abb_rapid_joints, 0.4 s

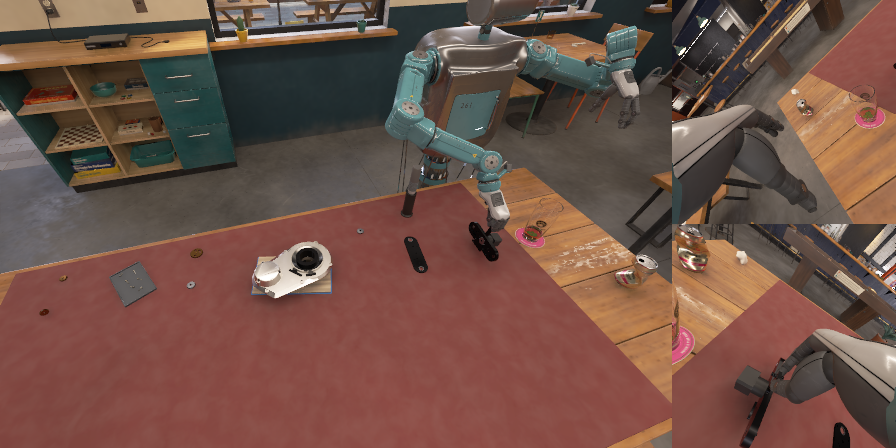R joints 88 37 -103 95 48 -55 83, 565 -149 117, -7 16 -99, 99 -9 -8, 0, tips 15 37 123, 16 58 124, 7 45 63. L joints 63 60 -21 133 69 -109 50, 422 294 371, 0 0 -100, -100 0 0, 96, tips 15 12 123, 21 -106 124, 4 -106 125. Torso joints 312. Base. Camera 1108 -850 850, -67 20 -71, 28 96 1
T_ROB_R: MoveAbsJ [87.9,37.0,-103.0,95.2,48.4,-55.1,83.5], vmax, fine, tool0;
T_ROB_R: g_MoveTo 0.0;
T_ROB_R: Set_thumb [15.4,36.7,123.5];
T_ROB_R: Set_index [15.9,58.3,124.5];
T_ROB_R: Set_middle [6.8,44.5,63.0];
T_ROB_L: MoveAbsJ [63.3,59.7,-21.3,132.7,68.8,-109.4,49.8], vmax, fine, tool0;
T_ROB_L: g_MoveTo 96.0;
T_ROB_L: Set_thumb [15.2,12.0,123.1];
T_ROB_L: Set_index [21.2,-105.7,124.2];
T_ROB_L: Set_middle [4.1,-106.2,125.3];
Set_torso [312.3];
Set_base [0.0,0.0,0.0];

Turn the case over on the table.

T_ROB_R: MoveAbsJ [90.1,42.3,-105.7,93.3,63.4,-39.5,57.0], vmax, fine, tool0;
T_ROB_R: Set_thumb [17.4,52.8,117.5];
T_ROB_R: Set_index [18.8,41.4,117.5];
T_ROB_R: Set_middle [6.8,44.6,63.0];
T_ROB_L: MoveAbsJ [63.6,59.7,-21.2,132.8,69.1,-109.7,49.8], vmax, fine, tool0;
Set_torso [311.1];
Set_base [0.0,0.1,0.0];
